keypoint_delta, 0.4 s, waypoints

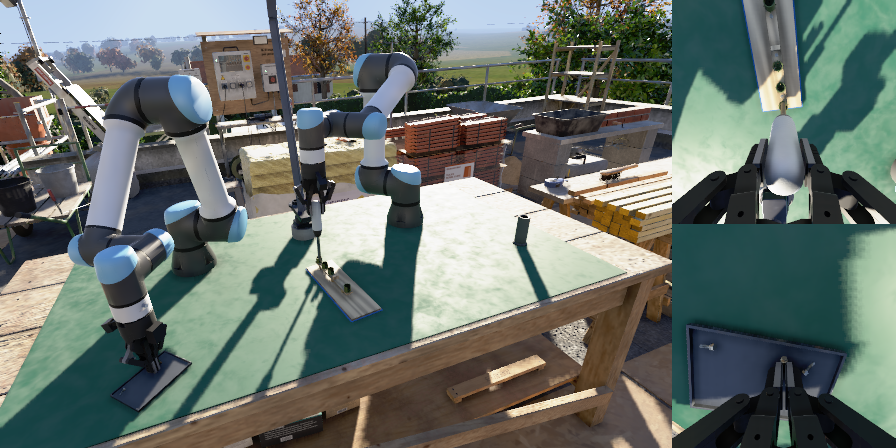R -464 647 656, 0 100 1, 27 -1 96, 2. L -86 455 1090, -1 100 -3, -94 -2 -35, 31. Camera 676, -2 43 90, 100 5 0

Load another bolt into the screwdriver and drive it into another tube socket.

R500498500501500504499500496 L500499500509500503491500497
